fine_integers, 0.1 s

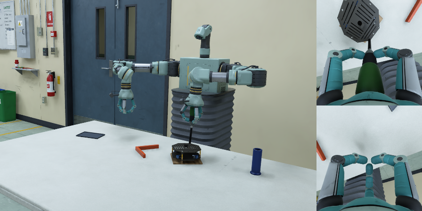R 442 -296 148, 0 1 -100, -87 -50 -1, 11, tips 0 -13 133, 12 7 132, -12 7 133. L 468 173 174, 2 -6 -100, 27 -96 7, 23, tips 0 20 131, 14 -12 131, -20 -8 132. Base. Camera 1805 903 538, -80 -57 -18, -58 81 3
44162,-29617,14849,-27116,15637,73,1088,0,-1331,13266,1173,673,13239,-1155,695,13277,46838,17344,17390,30489,4131,149,2346,0,1959,13101,1396,-1152,13119,-1981,-837,13205,0,0,0

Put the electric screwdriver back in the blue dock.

44153,-29570,14868,-27112,15646,62,1101,0,-1293,13208,1176,682,13233,-1163,704,13271,46606,19698,16823,28304,3863,-225,833,0,344,12071,-673,199,11222,543,533,11200,-1,13,0
